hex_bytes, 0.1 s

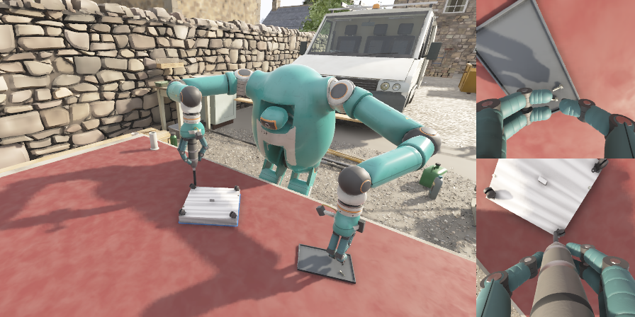R -163 393 826, -2 100 -1, -87 -2 -50, 24, tips 0 -21 145, 12 21 146, -12 20 146. L 301 525 491, 5 100 -5, 70 0 72, 8, tips 0 13 129, 12 -12 131, -12 -12 131. Base. Camera 1312, 1 43 90, 100 -2 0

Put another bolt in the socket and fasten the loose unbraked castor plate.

800800800800800800ECB800800800800800800800800800800800800800800800EFB800800800800800800800800800800800800
